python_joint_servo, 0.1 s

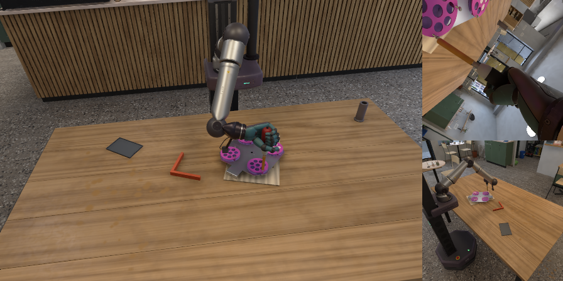R joints 1 62 -17 75 -84 -91 -43, 684 104 195, 76 63 -16, -65 76 -9, 0, tips 35 60 105, 19 34 72, 5 33 71, -9 30 66, -22 30 63. Torso joints 673. Base. Camera 1455 -187 877, -78 5 -62, 10 99 -4
arm.servo_j([0.019, 1.075, -0.302, 1.309, -1.469, -1.589, -0.755])
arm.gripper.move(0.000)
arm.move_thumb(0.035, 0.060, 0.105)
arm.move_index(0.019, 0.034, 0.072)
arm.move_middle(0.005, 0.033, 0.071)
arm.move_ring(-0.009, 0.030, 0.066)
arm.move_little(-0.022, 0.030, 0.063)
torso.move(0.673)
base.move(0.000, 0.000, 0.000)

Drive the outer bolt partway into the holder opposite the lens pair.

arm.servo_j([0.016, 1.067, -0.304, 1.318, -1.472, -1.588, -0.754])
arm.move_thumb(0.034, 0.063, 0.103)
arm.move_index(0.020, 0.046, 0.057)
arm.move_middle(0.006, 0.044, 0.060)
arm.move_ring(-0.009, 0.040, 0.052)
arm.move_little(-0.021, 0.040, 0.048)
